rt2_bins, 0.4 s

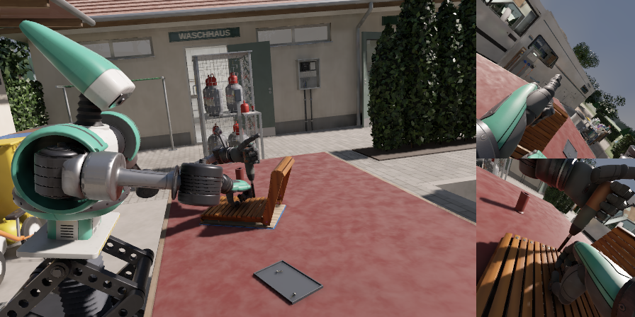R 490 214 38, 18 27 -95, 73 61 31, 0, tips 18 36 105, 18 59 108, 6 44 74, -10 40 66, -21 40 59. L 543 203 228, -2 -100 0, -98 2 -18, 0, tips 65 -95 80, 22 -33 65, 5 -38 71, -11 -35 70, -28 -40 73. Base. Camera 361 -936 481, 11 97 -22, 99 -14 -9

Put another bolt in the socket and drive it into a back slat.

0 128 128 128 128 128 128 254 128 128 128 128 128 128 128 128 128 128 128 128 128 128 128 128 128 128 128 128 128 254 128 128 128 128 128 128 128 128 128 128 128 128 128 128 128 128 128 128
